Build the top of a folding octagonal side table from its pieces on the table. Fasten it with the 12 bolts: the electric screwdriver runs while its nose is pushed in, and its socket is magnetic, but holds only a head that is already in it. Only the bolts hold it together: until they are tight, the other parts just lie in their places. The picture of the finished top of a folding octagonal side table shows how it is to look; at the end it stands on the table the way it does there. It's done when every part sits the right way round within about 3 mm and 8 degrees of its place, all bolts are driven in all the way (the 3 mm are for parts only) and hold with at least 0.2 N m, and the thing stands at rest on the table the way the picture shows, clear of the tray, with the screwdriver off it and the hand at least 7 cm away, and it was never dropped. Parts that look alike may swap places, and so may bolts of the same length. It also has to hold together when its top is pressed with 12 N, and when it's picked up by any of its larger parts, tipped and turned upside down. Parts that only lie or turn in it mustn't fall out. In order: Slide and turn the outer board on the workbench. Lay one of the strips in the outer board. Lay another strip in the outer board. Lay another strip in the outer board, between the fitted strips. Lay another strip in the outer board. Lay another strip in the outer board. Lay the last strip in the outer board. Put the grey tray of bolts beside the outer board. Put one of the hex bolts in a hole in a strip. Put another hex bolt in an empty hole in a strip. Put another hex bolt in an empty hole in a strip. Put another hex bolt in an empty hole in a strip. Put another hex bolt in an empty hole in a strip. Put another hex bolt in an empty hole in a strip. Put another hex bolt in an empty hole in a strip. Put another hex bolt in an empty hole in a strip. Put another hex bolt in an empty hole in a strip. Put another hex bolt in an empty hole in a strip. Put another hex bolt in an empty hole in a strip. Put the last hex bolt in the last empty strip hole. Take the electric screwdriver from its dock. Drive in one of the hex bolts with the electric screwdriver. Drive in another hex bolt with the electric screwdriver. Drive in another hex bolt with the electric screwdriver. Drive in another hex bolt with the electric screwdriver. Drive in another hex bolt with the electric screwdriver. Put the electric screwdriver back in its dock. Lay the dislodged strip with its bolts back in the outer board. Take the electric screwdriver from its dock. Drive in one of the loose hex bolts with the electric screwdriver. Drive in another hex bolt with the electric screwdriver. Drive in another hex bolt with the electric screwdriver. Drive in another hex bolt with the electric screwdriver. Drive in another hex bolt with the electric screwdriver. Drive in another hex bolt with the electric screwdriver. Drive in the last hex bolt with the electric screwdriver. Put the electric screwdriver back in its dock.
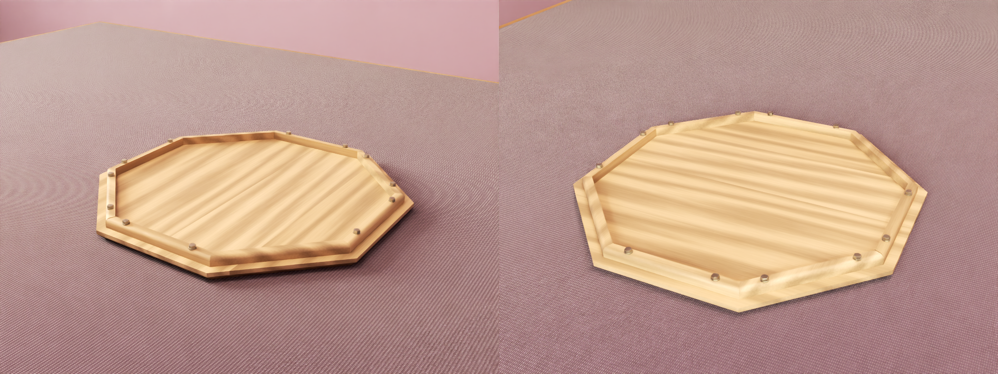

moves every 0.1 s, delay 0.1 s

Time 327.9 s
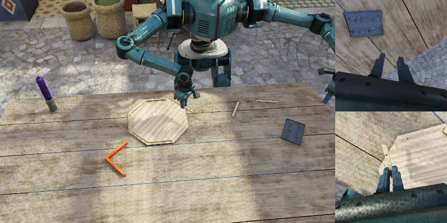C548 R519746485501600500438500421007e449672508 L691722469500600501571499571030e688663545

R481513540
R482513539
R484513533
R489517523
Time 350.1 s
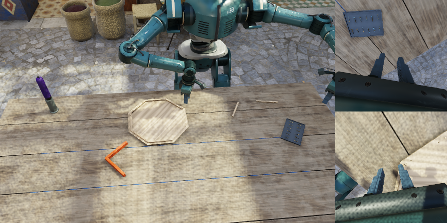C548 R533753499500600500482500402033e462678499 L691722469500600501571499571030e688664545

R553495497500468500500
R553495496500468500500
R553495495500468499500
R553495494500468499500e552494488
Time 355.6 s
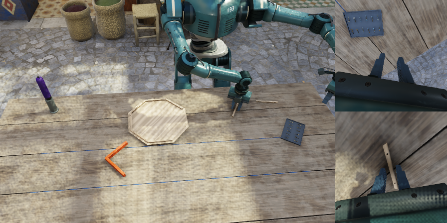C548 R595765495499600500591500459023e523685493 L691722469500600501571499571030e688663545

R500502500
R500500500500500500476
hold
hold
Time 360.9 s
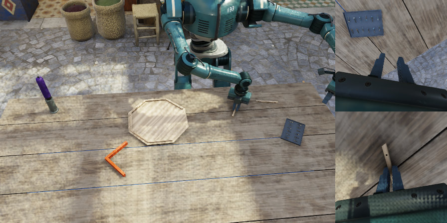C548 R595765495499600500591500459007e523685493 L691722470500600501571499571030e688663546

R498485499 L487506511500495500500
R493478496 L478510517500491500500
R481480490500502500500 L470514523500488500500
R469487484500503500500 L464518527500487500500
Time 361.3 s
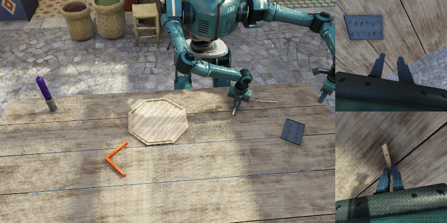C548 R593758494500600500591500459007e518680490 L684725475500600501564499577030e690664552

R460494479500504500500 L460519528500486500500
R457496477500504500500 L459519528500485501500
R457498476500504501500 L458518529500484501500
R457499476500504501500 L458517529500484501500
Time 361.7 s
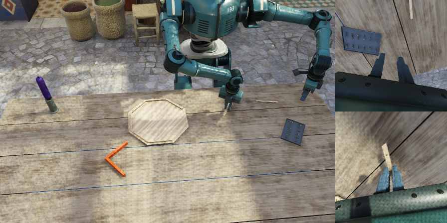C548 R574755484500600499588500453007e501677488 L665734488500600501544499590030e692665558

R456498476500503500500 L458517529501485501500
R456497476500504500500 L458518529501485500500
R456497476500504500500 L459518529500485500500
R457497477500504501500 L461518529500485501500
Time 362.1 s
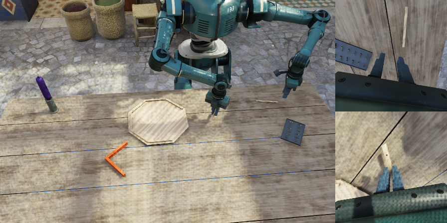C548 R558754475500600499586500449007e485674489 L650741499500600501526499597030e692668559

R457498477500504501500 L467519526500487501500
R457498476500504500500 L474520520500489500500
R456498476500504500500 L485520512500493500500
R456497476500504500500 L494518504
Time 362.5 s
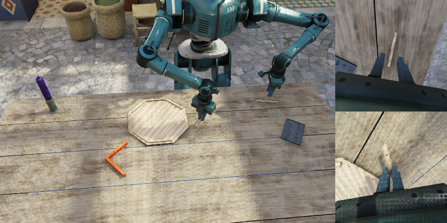C548 R540753465500600499583500444007e472672493 L638749509500600501508499600030e691671557

R457497476500504501500 L499514501e499502495
R457497477500504501500 L500509500
R463502481500503500500 L500504499
R472508485500502500500 L500501499
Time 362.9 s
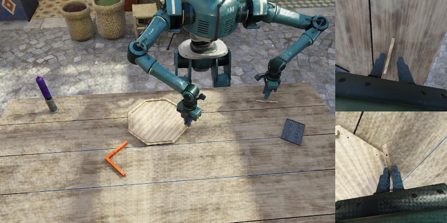C548 R522752455499600500580501440007e463672497 L637754509499600501507499600030e690672555

R484513490
R494514495
R500512499e504502499
R501508500
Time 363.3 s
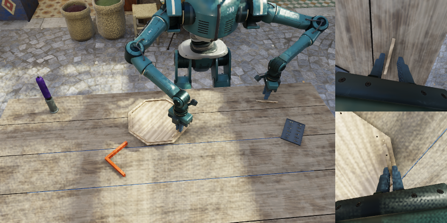C548 R516758452499600500579501439007e463674498 L637754509499600501508499600030e690672555

hold
R500502501
hold
hold
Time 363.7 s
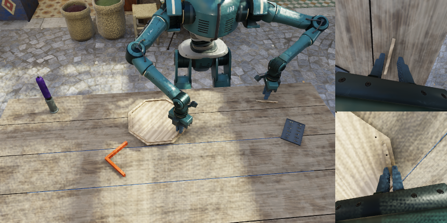C548 R516759452499600500579501439007e464674497 L637754509499600501508499600030e690672555

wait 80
R501501500
R501502500
R501504500
R501505500
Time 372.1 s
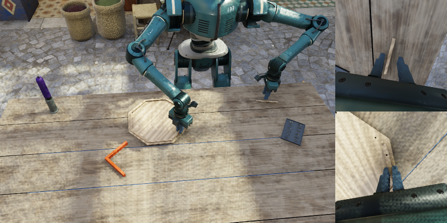C548 R516759452499600500579501439007e464674497 L637754509499600501508499600030e690672555

R501505500
R500504500
R500503500
R499502500
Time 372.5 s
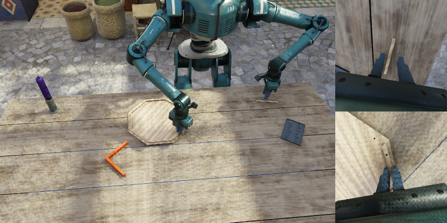C548 R517761452499600500579501439007e465675497 L637754509499600501508499600030e690672555

R499501501
hold
R499501501
hold
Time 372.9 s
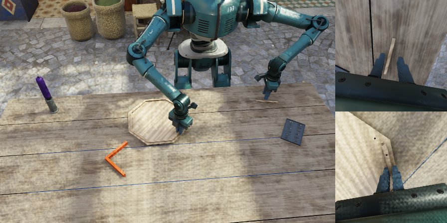C548 R516762452499600500579501439007e464675497 L637754509499600501508499600030e690672555

R500501500
R500501500
R500502500
R500503500
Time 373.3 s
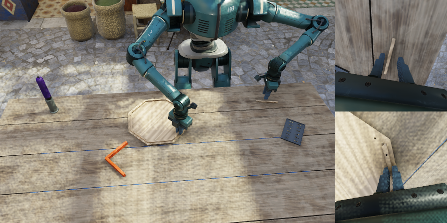C548 R516762452499600500579501439007e464675497 L637754509499600501508499600030e690672555

hold
R500503500
hold
R500501500500500500500
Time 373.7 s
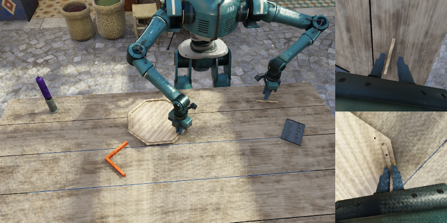C548 R516762452499600500579501439007e464676497 L637754509499600501508499600030e690671555

R500501500500500500500
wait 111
L500500500500500500494
L499502500
L496506500
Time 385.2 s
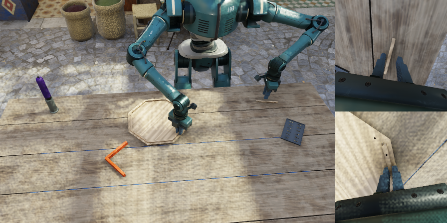C548 R516762452499600500579501439007e464676497 L637755509499600501508499600024e690672555

L493511500501500500500
L491516501
L492518501
L494517500
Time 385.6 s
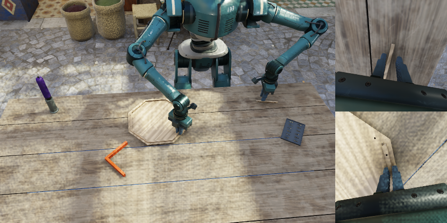C548 R516762452499600500579501439007e464676497 L634760510499600502508498600024e688675551

L497514500
L498510500500501500500
L499506500
L500502500500500500500
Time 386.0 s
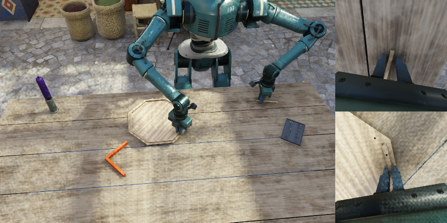C548 R516762452499600500579501439007e464676497 L633765510499600502508498600024e687677549

hold
hold
L500500499500500500476
hold
hold
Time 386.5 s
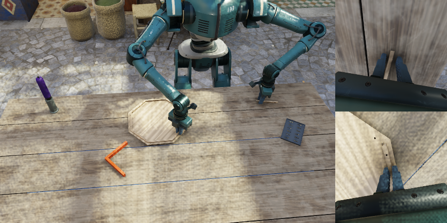C548 R516762452499600500579501439007e464676497 L633765510499600502508498600011e687677549

L500500500
hold
hold
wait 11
R500501500500500500515
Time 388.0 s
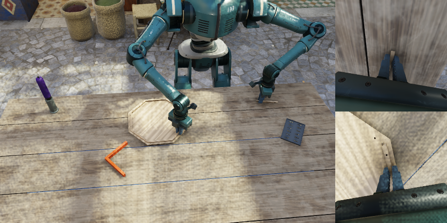C548 R516762452499600500579501439007e464676497 L633765510499600502508498600009e687677549

R500501500500500500512
hold
hold
R500499500
R500496500 L500496500
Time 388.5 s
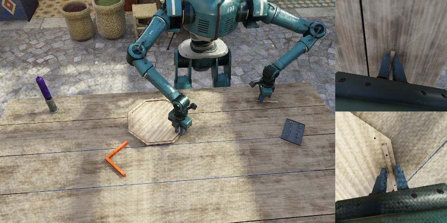C548 R516763452499600500579501439019e464676497 L633765510499600502508498600009e687677549

R500491500 L500491500
R502482501500499498500 L498484498500498501500
R505474503500497496500 L494478495501496502500
R516468506499491491500 L484477489501488505500
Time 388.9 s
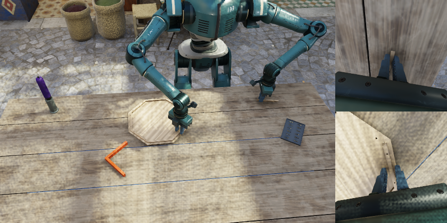C548 R517757453501600500580499440019e462673498 L632760509498600502506498600009e688675550

R530467511498485485510 L473480481502480509500
R539467513497481480500 L465483475503474512500
R542467514497480478500 L461484470503472513500
R543466515496479477500 L460484469504471513500
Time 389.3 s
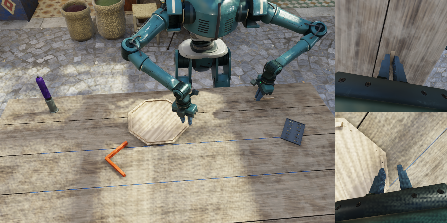C548 R532742458527596500589474462029e457671501 L618751499482598502472493596009e685677543

R543465515494479477500 L460484468506470513500
R543464515492480477500 L461483468507470514500
R543465514491482477500e497505503 L461483468508471514500
R540470513492484479500 L462484469510472514500e484505478
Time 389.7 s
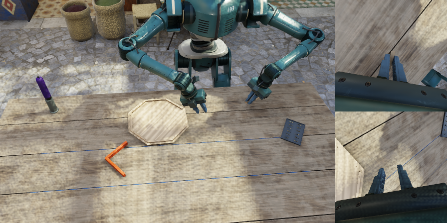C548 R550727464557582502582443492029e455673503 L602744486463593500438475574009e679680533

R536478512493486482500 L462484469511473514500
R528491509495491488500 L462483468512473514500
R519503505 L461482469513474514500
R511508502 L461482470515474514500
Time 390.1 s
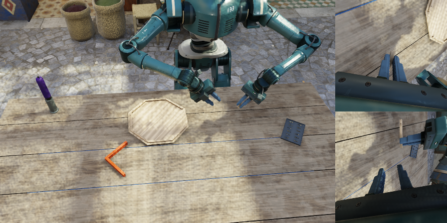C548 R562722468570571505571430508029e457676502 L585737474445583498423450539009e670683524

R506507501 L463484470515475514500
L467486473514479513500
L472489477512483511500
L480493483508487508500
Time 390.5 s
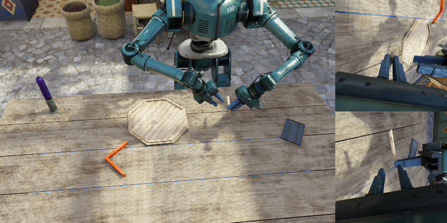C548 R563723468570571505571430507029e459677501 L572731463433574496426433507009e661686517

L488495489505491505500
L495497495
hold
L500500500500500500500
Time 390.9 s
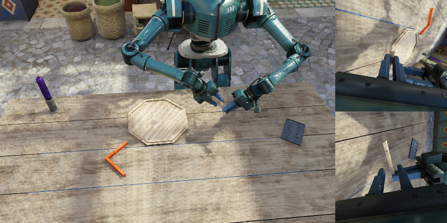C548 R563723468570571505571430507029e459677501 L567729459429570493431428494009e659687516

hold
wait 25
R500500500500500500492
R502503500
R505506501
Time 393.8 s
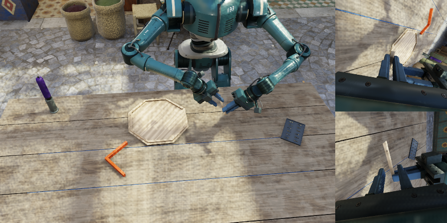C548 R563723468570571505571430507022e459677501 L567729460429570493431428494009e659687516

R508509502
R510510502499500499500
R509509502
R507508501
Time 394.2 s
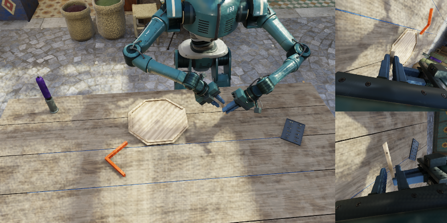C548 R567727469571571504570429508021e461680500 L567729460429570493431428494009e659687516

R504505500
R502502500
hold
R500500500500500500478
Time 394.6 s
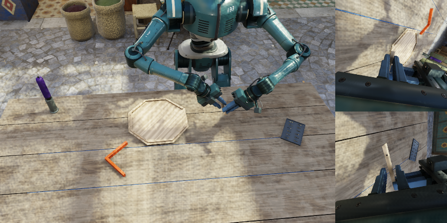C548 R568729469571571504570429508021e462680500 L567729460429570493431428494009e659687516

hold
hold
hold
hold
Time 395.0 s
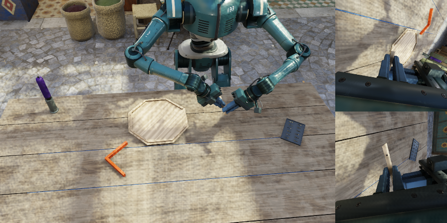C548 R568729469571571504570429508007e462680500 L567729460429570493431428494009e659687516

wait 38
L500501500500500500521
hold
hold
hold
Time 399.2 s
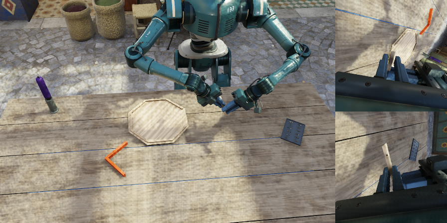C548 R568729469571571504570429508007e462680500 L567730460429570493431428494029e659687516

hold
hold
R499499500 L501499500
R496496500 L503496500
R491494501500500501500 L507493500
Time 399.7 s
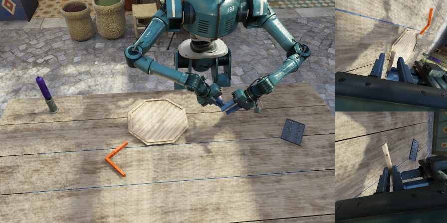C548 R567728469570571504570429508007e462680500 L568729460429570493431428494030e660687516

R480495502500500505500 L513489501500500499500
R469500504499500511500 L520488503501500497500
R460513508498500518500e487481505 L528495504501500490500
R455526511498499524500 L535505504501500483500
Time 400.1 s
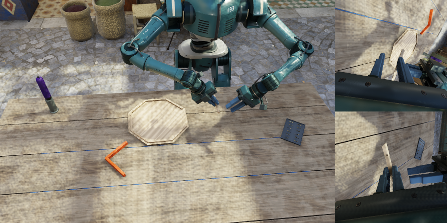C548 R553731472556583503582444509007e456675503 L578726461436576493424435494030e664682518

R452533511498499528500 L541515504502500475500
R450535510498499529500 L545521504503500471500
R451534510498499529500 L547523504503500470500
R455533511498499527500 L546523503503500471500
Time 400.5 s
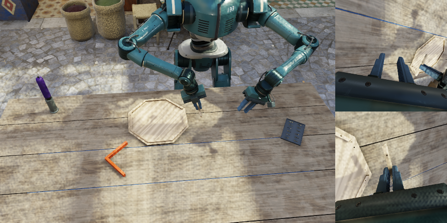C548 R535743476523597501597477511007e455671503 L594733462466594496407465492030e666675517

R464530509498499522500 L539519503502500474500
R473527507499499515500 L531515503502500479500
R486523504500500508500 L521510503501500486500
R496519502500500503500e505505497 L513506502501500492500
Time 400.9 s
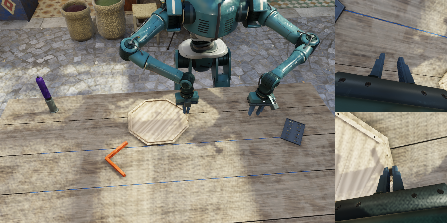C548 R523756479500600500599500512007e456673502 L609740464496600499400496491030e664672514

R501513500 L505502501501500496500e498495497
R500507500
hold
L500500500
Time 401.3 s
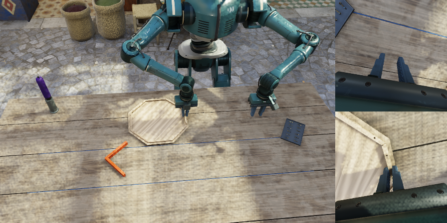C548 R523759479500600499599500512007e457674501 L609740464499600500400499491030e663671514

R501500500
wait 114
R499501500
R499502500
R499504500
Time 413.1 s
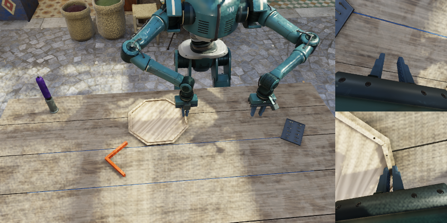C548 R523759479500600499599500512007e458674501 L609740464499600500400499491030e663671514

R500504501
R500504501
R501504500
R500503499
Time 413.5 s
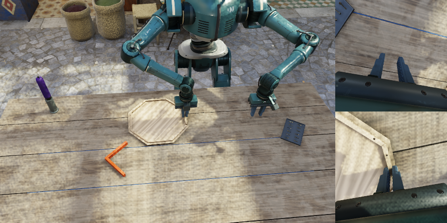C548 R523761479500600499599500512007e458675501 L609740464499600500400499491030e663671514

R500502499
R499501500
R499501500
hold
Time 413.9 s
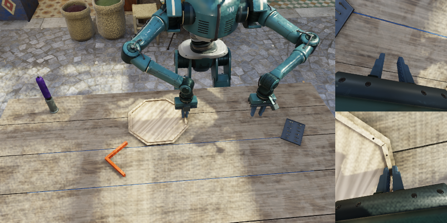C548 R523761479500600499599500512007e458675501 L609740464499600500400499491030e663671514

hold
R500501501
R500502501
R500502500
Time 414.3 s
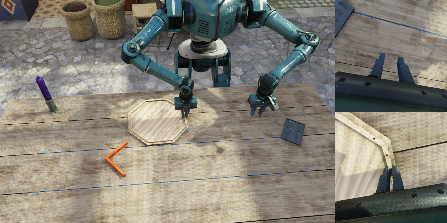C548 R523762479500600499599500512007e458676501 L609740464499600500400499491030e663671514

R500503500
R500504500
R500503501
hold
R500501501
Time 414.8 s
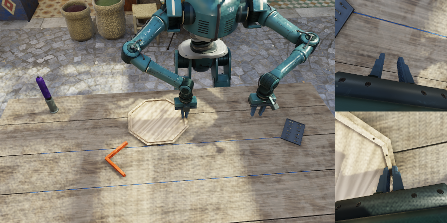C548 R523762479500600499599500512007e458676501 L609740464499600500400499491030e663671514

hold
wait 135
R500501500500500500515
R500501500500500500512
hold
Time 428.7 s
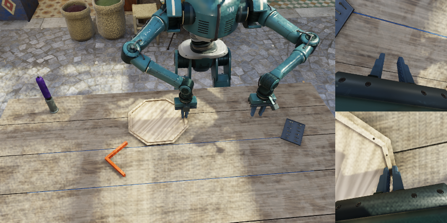C548 R523762479500600499599500512015e458676501 L609740464499600500400499491030e663671514

R500500500
R500498500 L502500500500501500540
R500495500 L505501500500502500540
R500488500500501500500 L512501499500504500540
